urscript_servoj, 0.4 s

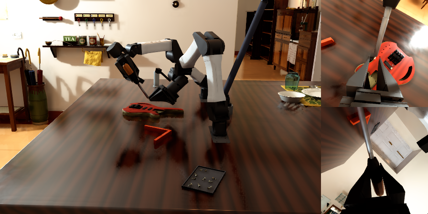R joints 30 51 43 39 16 -8, 442 110 958, -31 93 -18, -82 -17 55, 29. L joints 60 14 118 36 139 -104, 367 76 854, 72 25 -65, 35 -94 3, 24. Camera 263 1599 1262, 4 -96 -28, -100 -4 1
servoj([0.5261, 0.8883, 0.7492, 0.6791, 0.2723, -0.1345]) # right
rq_move(155) # right
servoj([1.0534, 0.2361, 2.0640, 0.6309, 2.4205, -1.8105]) # left
rq_move(172) # left

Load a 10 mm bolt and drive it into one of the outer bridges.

servoj([0.5238, 0.8781, 0.7841, 0.6121, 0.3022, -0.1165]) # right
rq_move(189) # right
